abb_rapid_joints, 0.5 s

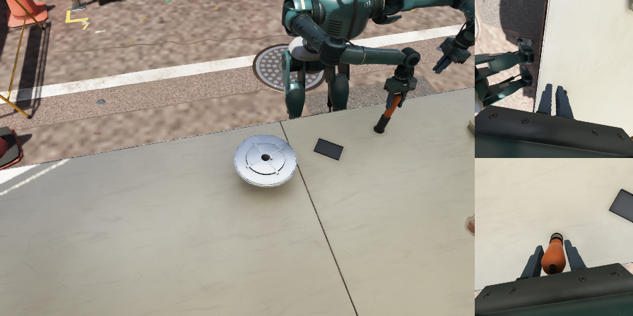R joints 97 -5 -98 79 -97 82 -95, 466 109 926, 26 -1 -97, 0 -100 1, 41. L joints 108 82 -97 114 -71 90 123, 370 335 994, 0 -26 -97, 100 -1 0, 9. Torso joints 353. Base. Camera 1239 -746 1914, -55 13 -83, 22 97 0
T_ROB_R: MoveAbsJ [96.8,-4.8,-98.2,79.2,-96.8,81.6,-94.8], vmax, fine, tool0;
T_ROB_R: g_MoveTo 41.0;
T_ROB_L: MoveAbsJ [108.4,81.9,-97.2,114.2,-70.5,90.5,123.3], vmax, fine, tool0;
T_ROB_L: g_MoveTo 9.2;
Set_torso [353.5];
Set_base [0.0,0.0,0.0];

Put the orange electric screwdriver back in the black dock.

T_ROB_R: MoveAbsJ [99.0,-4.2,-96.3,80.7,-95.1,83.7,-94.3], vmax, fine, tool0;
T_ROB_R: g_MoveTo 62.5;
T_ROB_L: g_MoveTo 9.6;
Set_base [0.0,-0.2,0.0];
